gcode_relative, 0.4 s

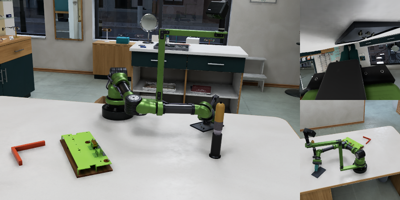R 64 496 34, -81 27 -53, -33 -94 2, 6. Camera 1586 345 612, -95 -10 -31, -12 99 4

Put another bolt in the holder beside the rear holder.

G91 G1 X71.4 Y-39.2 Z14.6 A-8.7 B-7.5 C-0.9 S0.0
